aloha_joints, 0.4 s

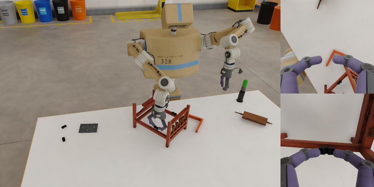R joints 105 2 -137 48 -65 40 100, 513 -235 97, -6 -5 -100, 79 61 -7, 25, tips 0 -22 130, 0 19 131. L joints 133 23 -120 100 -71 35 -33, 401 221 246, 0 0 -100, 96 -26 0, 20, tips 0 19 130, 0 -18 131. Torso joints 451. Base. Camera 1446 -535 1006, -81 17 -56, 21 98 1
[2.325, 0.404, -2.097, 1.749, -1.248, 0.606, -0.569, 0.16, 0.000, 0.019, 0.130, 0.000, -0.018, 0.131, 1.825, 0.040, -2.397, 0.843, -1.138, 0.697, 1.749, 0.19, 0.000, -0.022, 0.130, 0.000, 0.019, 0.131, 0.451, 0.000, 0.000, 0.000]

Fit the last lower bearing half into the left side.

[2.325, 0.404, -2.096, 1.749, -1.248, 0.606, -0.569, 0.16, 0.000, 0.019, 0.130, 0.000, -0.018, 0.131, 1.824, 0.053, -2.382, 0.861, -1.135, 0.674, 1.755, 0.08, 0.000, -0.013, 0.126, 0.000, 0.005, 0.123, 0.451, 0.000, 0.000, 0.000]
